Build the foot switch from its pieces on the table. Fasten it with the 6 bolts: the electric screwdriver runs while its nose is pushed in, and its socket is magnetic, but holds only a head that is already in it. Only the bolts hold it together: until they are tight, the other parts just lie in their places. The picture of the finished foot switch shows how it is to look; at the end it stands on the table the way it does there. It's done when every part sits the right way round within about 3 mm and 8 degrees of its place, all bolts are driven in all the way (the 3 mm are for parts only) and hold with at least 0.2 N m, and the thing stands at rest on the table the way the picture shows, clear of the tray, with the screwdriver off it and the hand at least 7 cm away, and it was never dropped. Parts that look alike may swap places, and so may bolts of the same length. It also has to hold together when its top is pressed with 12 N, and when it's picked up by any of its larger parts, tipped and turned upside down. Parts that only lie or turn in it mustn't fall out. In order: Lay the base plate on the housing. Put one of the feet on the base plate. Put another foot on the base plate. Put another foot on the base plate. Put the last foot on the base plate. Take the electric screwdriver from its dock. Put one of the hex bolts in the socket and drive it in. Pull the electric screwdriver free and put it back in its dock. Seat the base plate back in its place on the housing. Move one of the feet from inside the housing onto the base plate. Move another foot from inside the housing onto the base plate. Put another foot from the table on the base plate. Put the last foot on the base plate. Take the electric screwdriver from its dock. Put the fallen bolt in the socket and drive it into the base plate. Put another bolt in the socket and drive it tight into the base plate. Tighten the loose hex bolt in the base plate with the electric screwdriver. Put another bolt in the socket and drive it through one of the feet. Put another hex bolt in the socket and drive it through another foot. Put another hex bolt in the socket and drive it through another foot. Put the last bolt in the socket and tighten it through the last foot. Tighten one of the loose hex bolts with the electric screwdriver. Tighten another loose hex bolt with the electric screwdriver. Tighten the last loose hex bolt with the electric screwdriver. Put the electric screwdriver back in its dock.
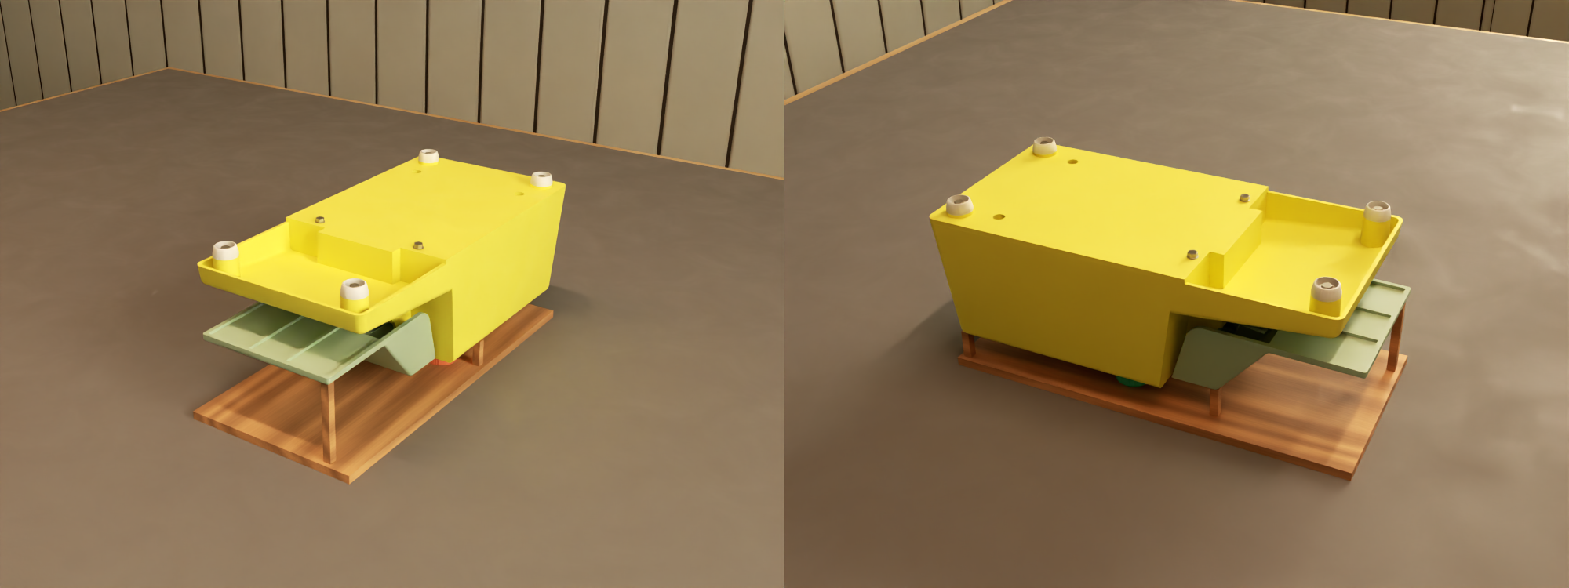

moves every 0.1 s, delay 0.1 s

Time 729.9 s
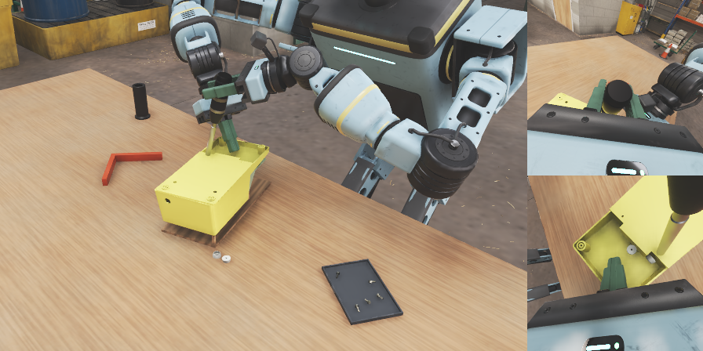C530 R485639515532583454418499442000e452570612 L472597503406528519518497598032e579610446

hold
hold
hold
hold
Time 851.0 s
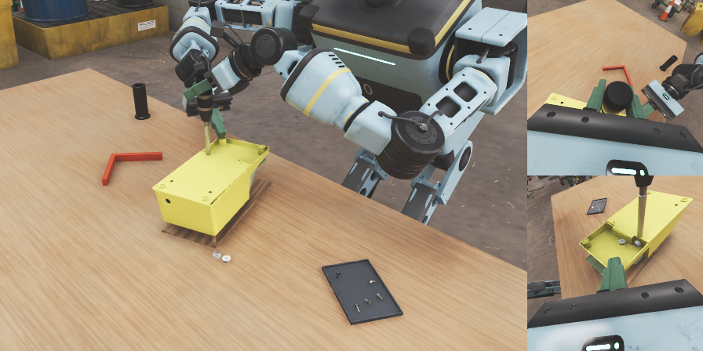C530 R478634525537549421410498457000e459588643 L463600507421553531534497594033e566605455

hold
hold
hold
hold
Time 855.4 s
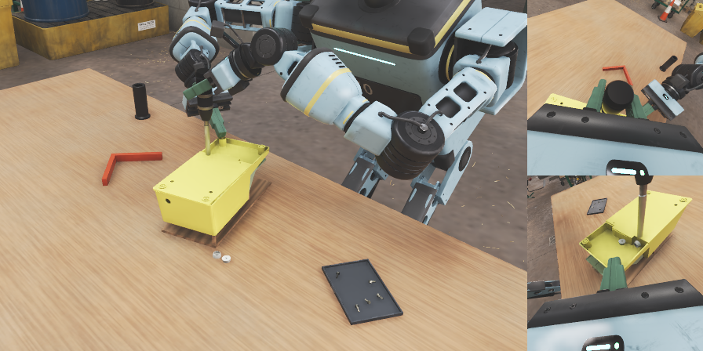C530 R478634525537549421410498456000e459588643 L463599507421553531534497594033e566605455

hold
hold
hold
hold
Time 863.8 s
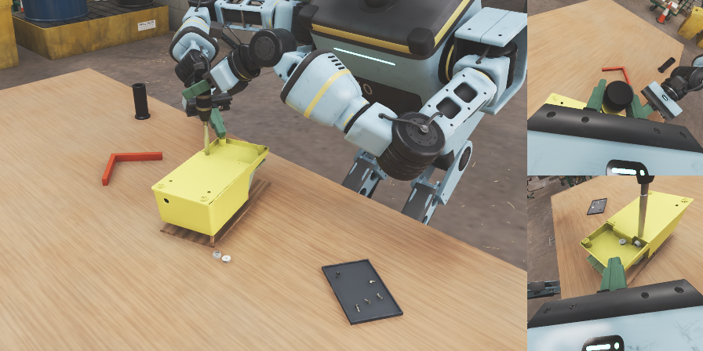C530 R478634525537548421410498457000e459588643 L463599506421552532535494594033e566605454

hold
hold
hold
hold
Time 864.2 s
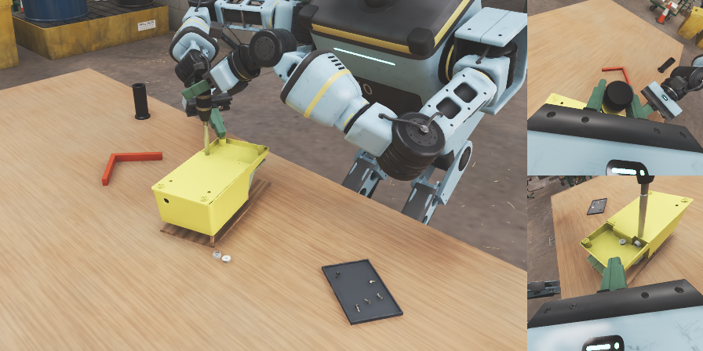C530 R478634525537548421410498457000e459588643 L463599506421552532535494594032e566605454

hold
hold
hold
hold
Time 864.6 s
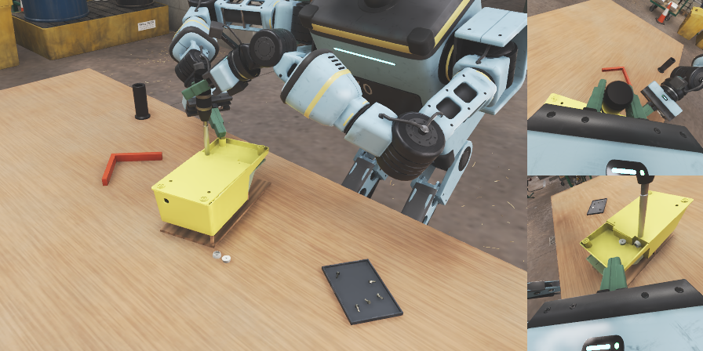C530 R478634525537548421410498457000e459588643 L463599506421552532534494594032e566605454

R500515502 L499502496500500498500
L499503495
L499503495501500498500
L499503494
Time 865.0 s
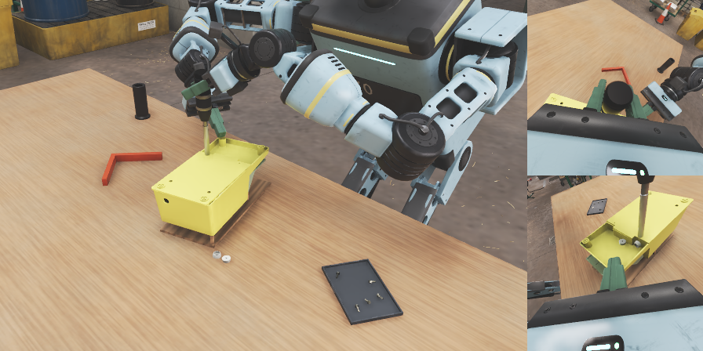C530 R478634525537548421410498457000e459588643 L463599506421552533535493594032e566606454

L499504494501499497500
hold
hold
L499504496500500498500
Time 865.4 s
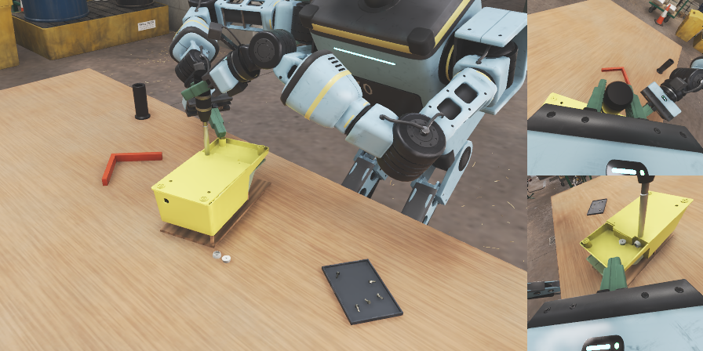C530 R478634525537548421410498457000e459588643 L463599505421552533534492594032e567606454

hold
hold
hold
hold
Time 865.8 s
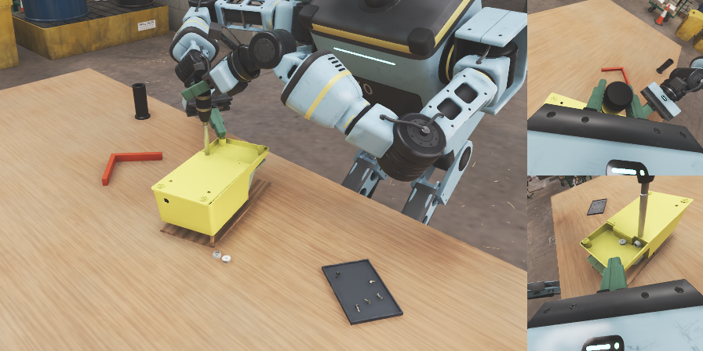C530 R478634525537548421410498457000e459588643 L463599505421552534535492593032e567606454

hold
hold
hold
hold
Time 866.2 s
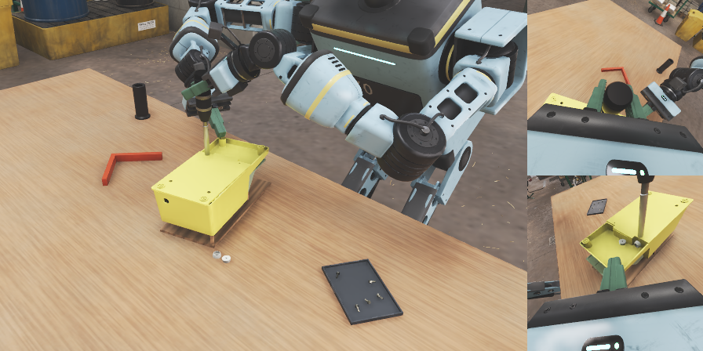C530 R478634525537548421410498457000e459588643 L463599505421551534535492593032e567606454

hold
hold
hold
hold
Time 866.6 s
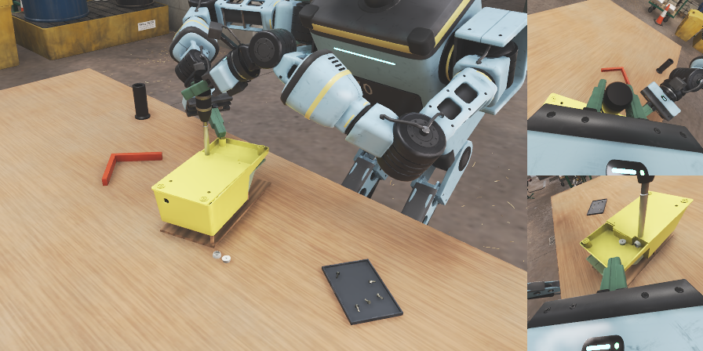C530 R478634525537548421410498457000e459588643 L463598505421551534535492593032e567606454

hold
hold
L498506496
L498505496
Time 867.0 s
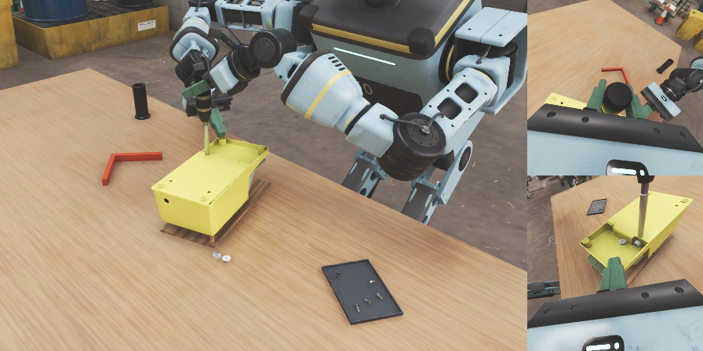C530 R478634525537548421410498457000e459588643 L463598505421552534535492593032e567606454

hold
hold
hold
hold
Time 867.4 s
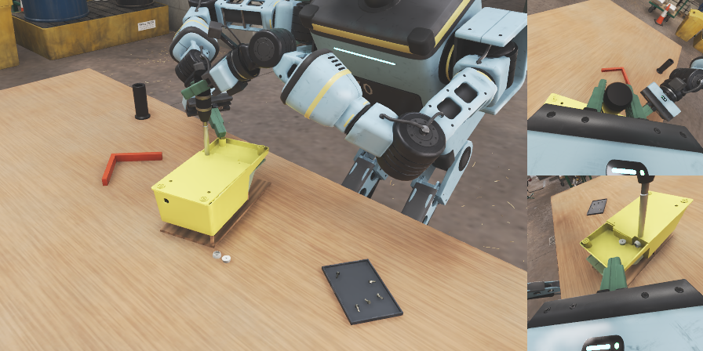C530 R478634525537548421410498457000e459588643 L463598505421551534535492593032e567606454

hold
hold
hold
hold
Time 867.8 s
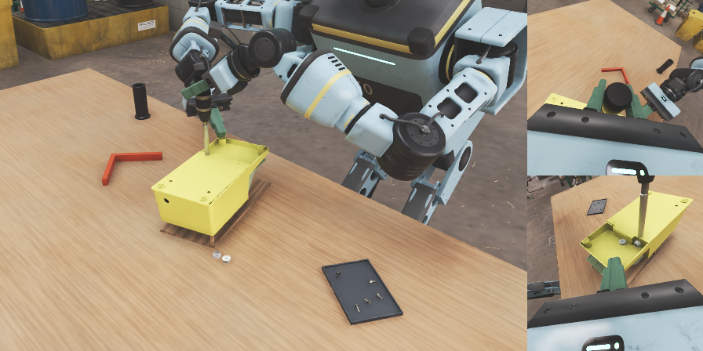C530 R478634525537548421410498457000e459588643 L463598505421551534535492593032e567606454

hold
hold
hold
hold
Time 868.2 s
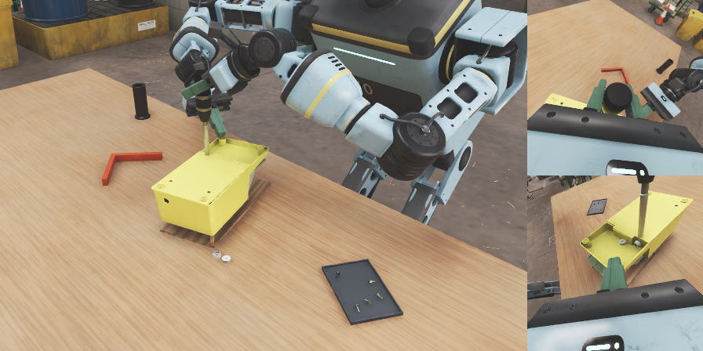C530 R478634525537548421410498457000e459588643 L463598505421551534535492593032e567606454

hold
hold
hold
hold
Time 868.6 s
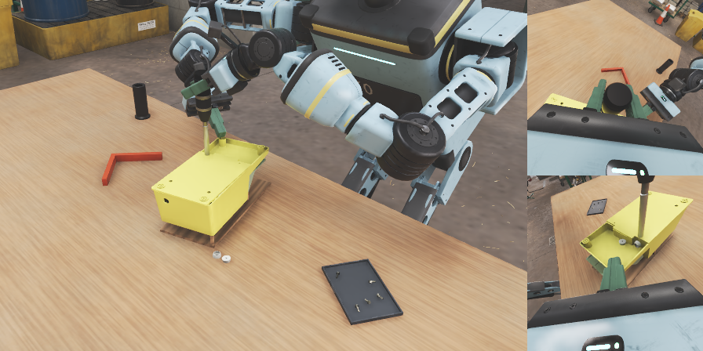C530 R478634525537548421410498457000e459588643 L463598505421551534535492593032e567605454

hold
hold
hold
hold
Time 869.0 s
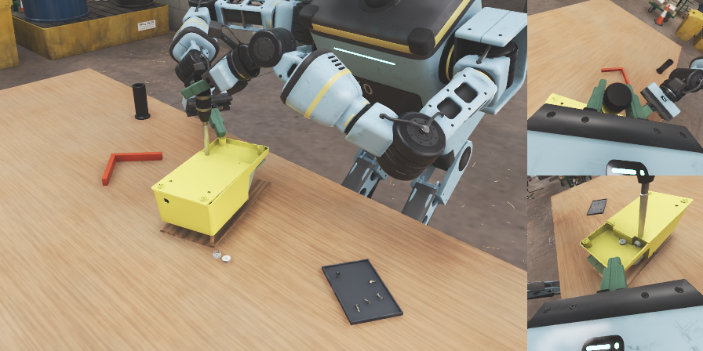C530 R478634525537548421410498457000e459588643 L463598505421551534535492593032e567605454

L499507495
L499507494501499497500
L498507493502500497500
L498507493502500497500
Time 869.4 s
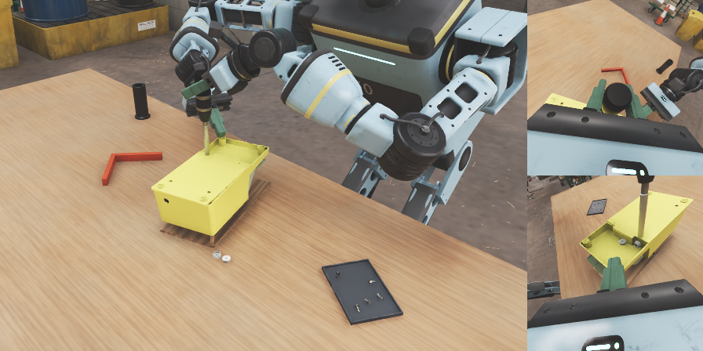C530 R478634525537548421410498457000e459588643 L463598505421551534535492593032e567606454

L498507493502499497500
L498507492503499497500
hold
hold
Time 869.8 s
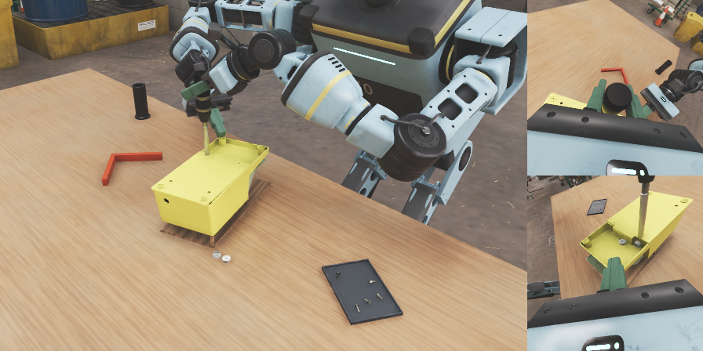C530 R478634525537548421410498457000e459588643 L463598505421551535535490593032e567606454

hold
hold
hold
hold
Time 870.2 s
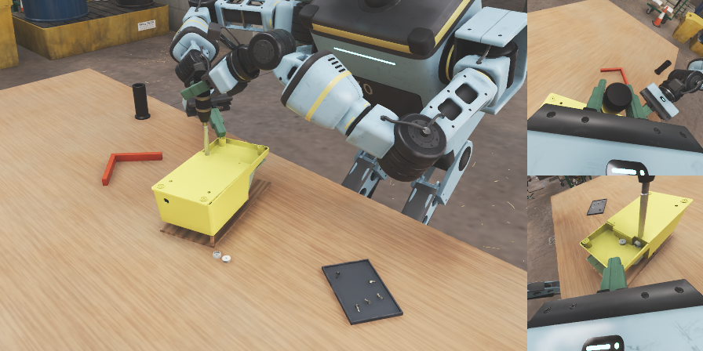C530 R478634525537548421410498457000e459588643 L463598505421551535535489593033e567606454

hold
hold
hold
hold
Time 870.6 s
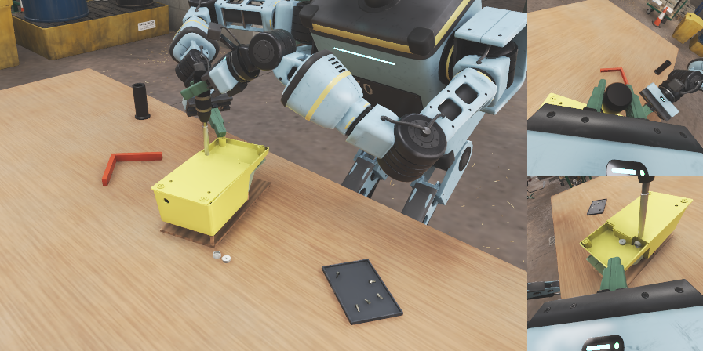C530 R478634525537548421410498457000e459588643 L463598505421551535535489593033e567606454

hold
hold
hold
hold
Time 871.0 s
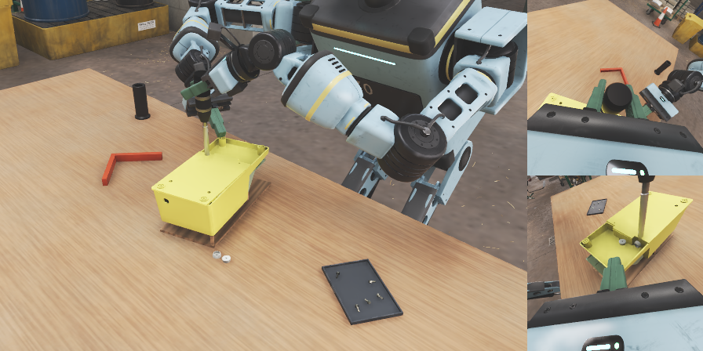C530 R478634525537548421410498457000e459588643 L463598505421550535535489593033e567606454

hold
hold
hold
hold
